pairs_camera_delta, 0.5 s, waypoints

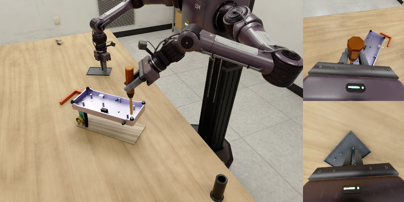R -305 -206 1534, 0 80 60, 73 41 -54, 10. L -85 -56 867, -76 55 33, -8 -60 80, 29. Base. Camera 782, 0 -80 -60

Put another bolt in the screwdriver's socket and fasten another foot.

R: position x=+1 y=+4 z=+3 | L: position x=+0 y=-1 z=+0 rotation rx=+0.0 ry=+0.0 rz=+0.1 grip=-9 | base forward=+0 left=+0 turn_left=+0.0
